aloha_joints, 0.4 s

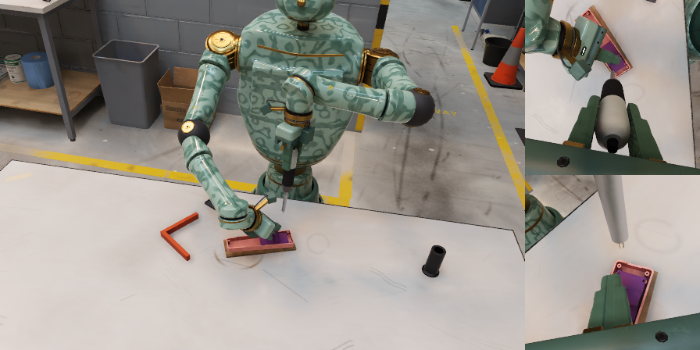R joints 70 9 -76 52 145 -109 -70, 460 1 824, -57 48 -66, 64 77 1, 0. L joints 105 18 -81 99 135 -120 6, 457 25 1056, 6 -3 -100, -89 46 -6, 30. Torso joints 298. Base. Camera 1409 75 1739, -79 -10 -61, -16 99 5
[1.831, 0.310, -1.418, 1.735, 2.364, -2.094, 0.100, 0.28, 1.215, 0.165, -1.322, 0.902, 2.523, -1.895, -1.217, 0.00, 0.298, 0.000, 0.000, 0.000]

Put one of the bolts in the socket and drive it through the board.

[1.823, 0.317, -1.493, 1.662, 2.365, -2.064, 0.203, 0.00, 1.204, 0.153, -1.318, 0.877, 2.507, -1.887, -1.239, 0.00, 0.298, 0.000, 0.000, 0.000]
